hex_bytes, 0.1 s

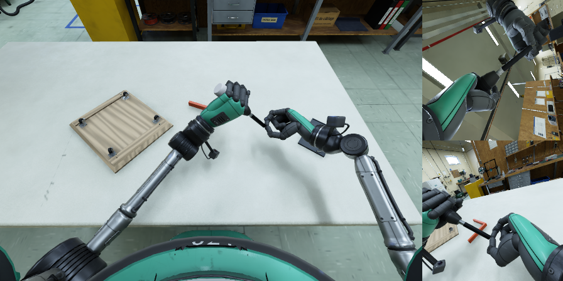R 160 436 328, -83 55 8, 5 -7 100, 0, tips 18 40 105, 20 53 107, 7 45 63, -10 43 56, -22 42 51. L 77 323 386, 31 -16 94, -76 55 35, 0, tips 35 -64 102, 20 -38 66, 6 -37 67, -10 -33 62, -22 -32 59. Base. Head 0 52. Camera 561, 0 84 54, 100 0 0

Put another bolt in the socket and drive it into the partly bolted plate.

800800800800800800FF980080080080080080080080080080080080080080080080581A7F97A18187F6FFF800800800800800800800800800800800800800800800800800800800800
